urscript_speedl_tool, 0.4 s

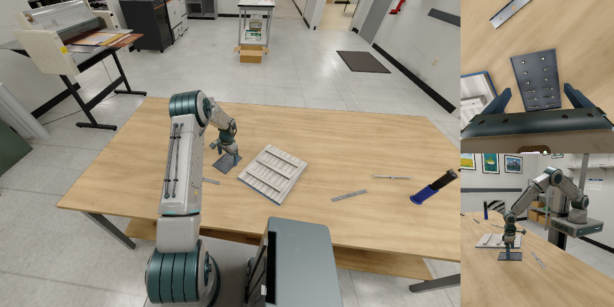R -14 751 673, 2 100 -1, -71 2 71, 110. Base. Head -80 47. Camera 787, 0 73 68, 100 0 0

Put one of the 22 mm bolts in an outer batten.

speedl(in_tool([-0.029, -0.009, -0.007, 0.25, -0.11, 1.12]), a=5)
rq_move(93)
set_base([0.000, 0.000, 0.000])
set_head([0.00, 0.00])
